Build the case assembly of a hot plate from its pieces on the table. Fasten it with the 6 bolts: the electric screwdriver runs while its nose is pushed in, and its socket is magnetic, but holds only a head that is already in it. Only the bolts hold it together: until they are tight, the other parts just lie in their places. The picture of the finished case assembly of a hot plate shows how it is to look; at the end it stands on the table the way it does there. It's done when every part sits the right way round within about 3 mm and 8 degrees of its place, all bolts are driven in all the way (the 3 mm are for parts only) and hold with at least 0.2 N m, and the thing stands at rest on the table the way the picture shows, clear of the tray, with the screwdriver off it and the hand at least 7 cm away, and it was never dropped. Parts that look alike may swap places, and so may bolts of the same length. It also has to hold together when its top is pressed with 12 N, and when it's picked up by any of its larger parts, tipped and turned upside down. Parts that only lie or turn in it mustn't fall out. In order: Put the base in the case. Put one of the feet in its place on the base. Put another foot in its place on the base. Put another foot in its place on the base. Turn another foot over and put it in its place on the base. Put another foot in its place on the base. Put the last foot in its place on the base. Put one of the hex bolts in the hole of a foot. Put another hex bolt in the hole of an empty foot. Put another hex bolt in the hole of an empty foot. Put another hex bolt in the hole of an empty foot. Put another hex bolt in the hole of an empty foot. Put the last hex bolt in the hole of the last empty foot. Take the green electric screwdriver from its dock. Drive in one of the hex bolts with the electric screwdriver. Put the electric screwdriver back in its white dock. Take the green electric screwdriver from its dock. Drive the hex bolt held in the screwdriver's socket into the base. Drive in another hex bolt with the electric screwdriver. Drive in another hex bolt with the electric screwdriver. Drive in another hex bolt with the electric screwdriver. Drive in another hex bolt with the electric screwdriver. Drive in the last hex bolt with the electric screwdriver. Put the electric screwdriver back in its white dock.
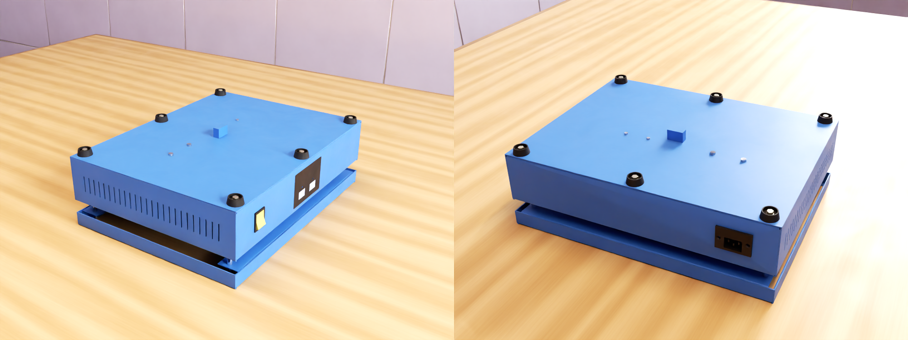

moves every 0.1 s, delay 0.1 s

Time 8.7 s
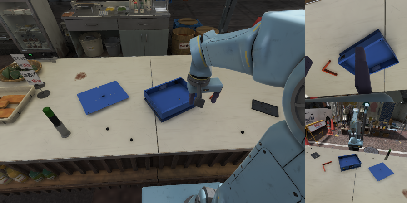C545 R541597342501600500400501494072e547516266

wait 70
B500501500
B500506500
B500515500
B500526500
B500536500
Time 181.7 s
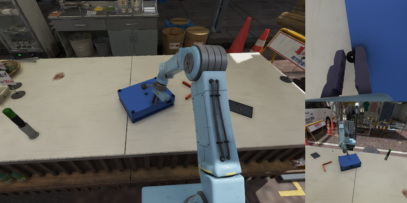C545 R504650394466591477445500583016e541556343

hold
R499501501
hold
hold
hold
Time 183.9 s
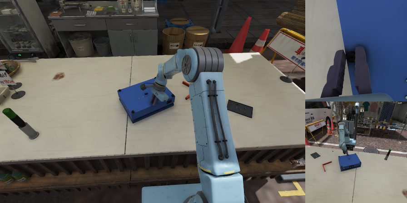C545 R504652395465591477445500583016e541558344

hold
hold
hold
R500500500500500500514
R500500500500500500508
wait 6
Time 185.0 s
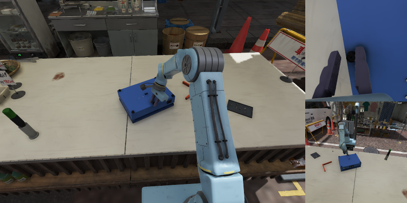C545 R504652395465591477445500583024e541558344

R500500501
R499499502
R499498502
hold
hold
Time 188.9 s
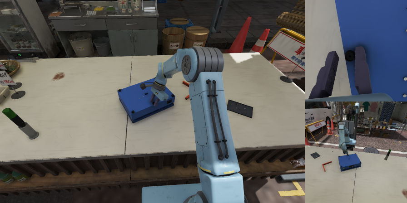C545 R504651396465591477445500583028e541557343

R515494494501505499500
R527498490501509498500
R537502486502513497500
R542505484502515496500
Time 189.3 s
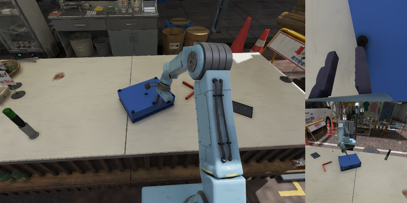C545 R514650391466592483456500590028e546551338

R545506482501516496500
R545508482501516496500
R546509480501516495500
R545509480501516495500
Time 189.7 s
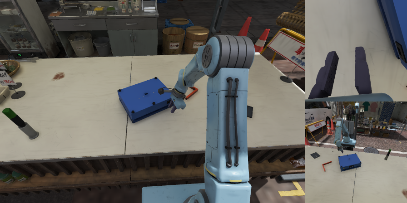C545 R533653383469595493479500598028e552544332

R545508480500516495500
R546507481500516495500
R546507481500516495500
R547506481500516495500
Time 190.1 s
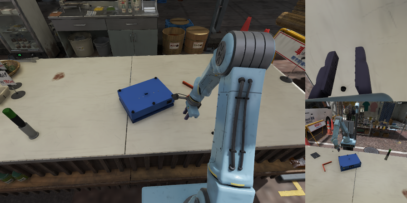C545 R553657375475597501503500600028e559541328

R547506480499516495500
R547506480499516496500
R547507481499516496500
R545508481499516495500
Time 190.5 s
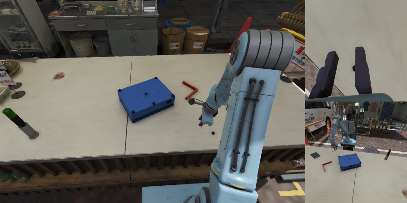C545 R574659366481598505527500596028e566540325

R540509482498514496500
R532511486498511497500
R521515491499508498500
R510516496
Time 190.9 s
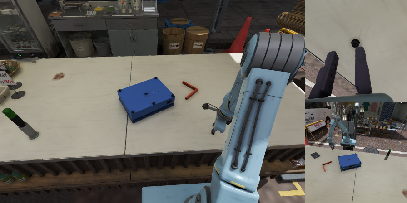C545 R588664360487599506544500590028e572542326

R504512499500501499500
R501507499
hold
hold
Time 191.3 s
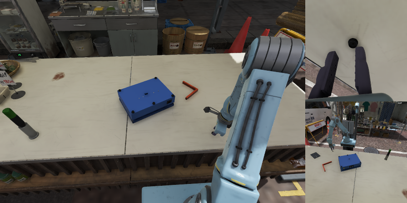C545 R589668360488599506544500590028e574544327

hold
hold
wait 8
R499501501501500503496
R499502501504500509500e531503489
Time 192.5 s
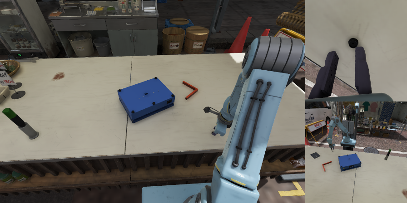C545 R589668360486599507544500590023e575544327

R500503501507500513500
R500503501507500514500
R499503502507500515500
R500503502507500515500
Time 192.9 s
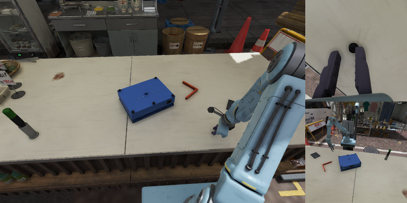C545 R588669360467593516544501590024e594547320

R500503501508500514500
R499503502508500514500
R499503502507500515500
R500504502507500514500
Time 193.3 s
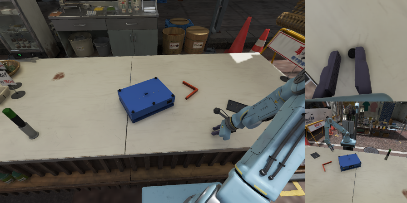C545 R588670361448581525544500590024e609555314

R500504501506500511500
R501504500
R500505500
R499506500
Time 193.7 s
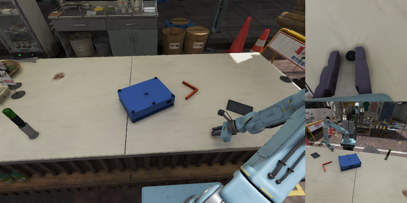C545 R588672361440575529544500590024e617560311

R500505500
R501505500
R500500500
hold
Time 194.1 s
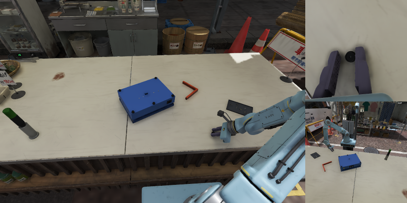C545 R588673361440574530544500590024e617561312

hold
hold
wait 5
R500500500500500500489
R500500499
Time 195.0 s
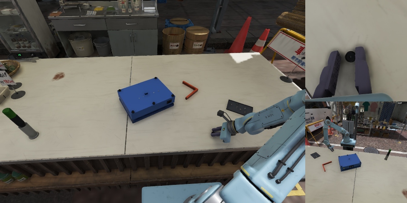C545 R588673361440575529544500590024e617561312

R499499499
hold
hold
R500500500500500500495
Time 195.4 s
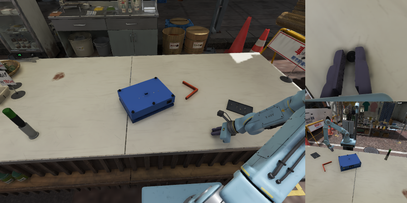C545 R587673361440575530544500590016e617561312

hold
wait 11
R500499500
R500496501
R497492503
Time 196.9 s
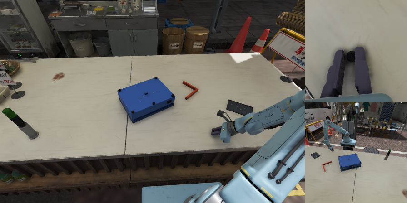C545 R587673361440575530544500590016e617560311

R490486508
R481481513
R472478519
R466478523
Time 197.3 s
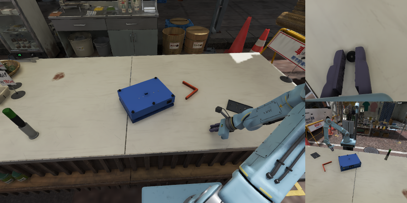C545 R582666365440575529544500590016e609554314

R461477526
R460476526
R461475526
R461475526
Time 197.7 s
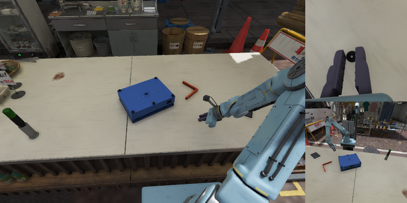C545 R565656376441575529544500590016e596548319

R460477526
R459478526
R459480525
R459485526
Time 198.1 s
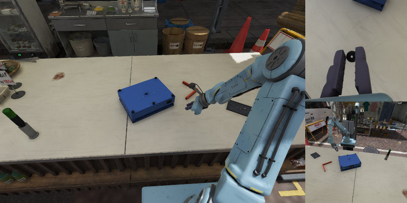C545 R548646388441575529544500590016e582543323

R458492529
R458498529e478510520
R456500529
R457500528
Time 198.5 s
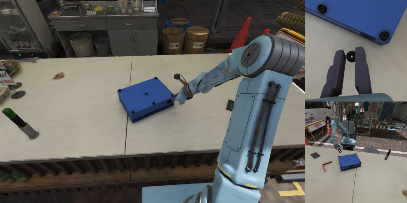C545 R529643400441575529544500590016e570546331

R457500529
R458501528
R457501528
R457501527
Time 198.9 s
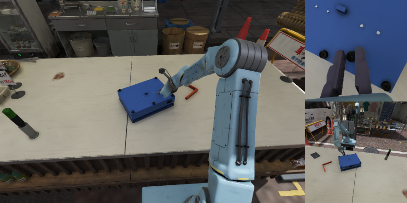C545 R511643412441575529544500590016e556552339

R456501528
R456501530
R457502530
R461505527
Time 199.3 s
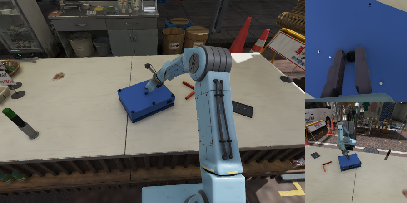C545 R491644425441575529544500590016e540561346

R467508523
R475509517
R486509510
R493507504
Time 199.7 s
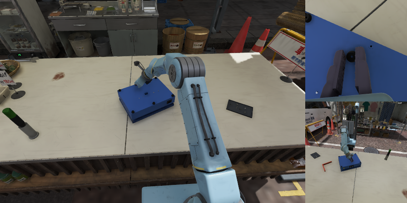C545 R478647434441575530544500590016e531571350

hold
hold
hold
hold
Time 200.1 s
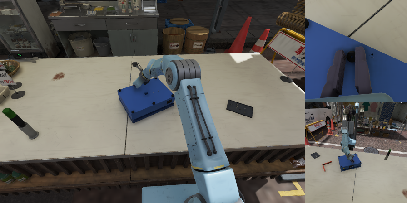C545 R477648434441575530545499590016e530571351

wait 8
R501501502
R503501505
R505502508
R506503509
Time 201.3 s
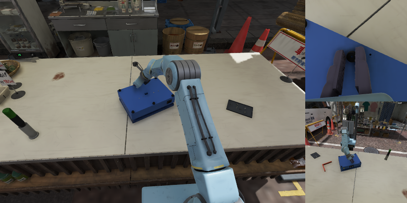C545 R478648436441575530545500590016e530573352

R506504510
R505504509
R504503507
R502503505
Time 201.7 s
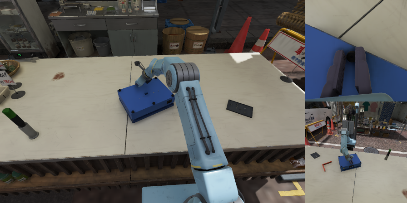C545 R481650440441575530545499590016e531577354

R501502503
R501501502
hold
R500501500
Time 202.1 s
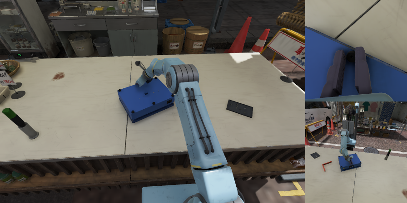C545 R481651441441575530545499589016e531578354

hold
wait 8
R500501500
R500503500
R500505500
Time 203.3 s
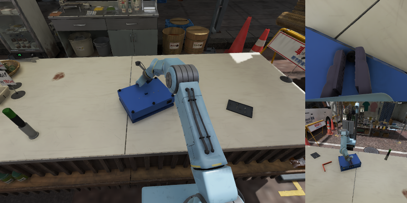C545 R481651441441575530545499590016e531579354

hold
R500500500
hold
hold
hold
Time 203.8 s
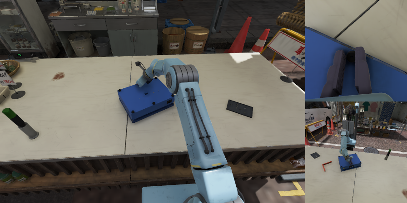C545 R481651441441575530545499590016e531579354

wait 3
R500500500500500500515
R500500500500500500508
hold
hold
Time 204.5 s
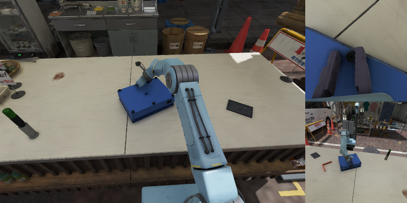C545 R481651441441575530545499590024e531579354

hold
R500500501
R501499502
hold
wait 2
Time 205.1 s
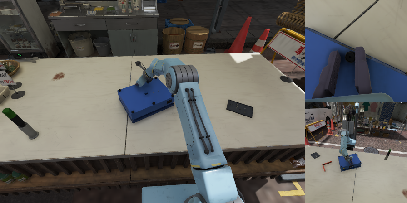C545 R481651442441575530545499590024e531579354

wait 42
R500499500500500500540
R500497500500500500540
R501495500500499500540
R508491498500496500529
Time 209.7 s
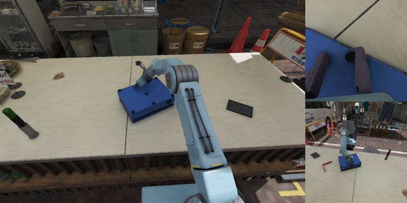C545 R481650441441575529544499590057e531579354

R517488495500491500500
R529487490500483500500
R539489485500477499500
R545492482500474499500
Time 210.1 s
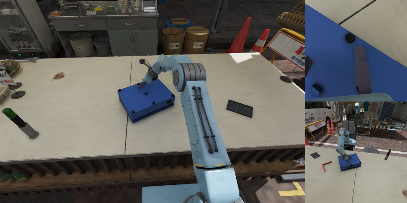C545 R493645437436576515523499597072e541577355

R546494482499472499500
R548498483499471499500
R547500483499471499500
R548502482500471499500
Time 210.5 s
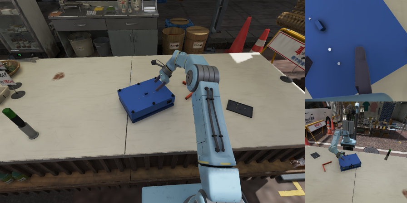C545 R514643430437577488481500598072e552583357

R547502482500471499500
R548502481500471499500
R548503481500471499500
R545503481500472500500
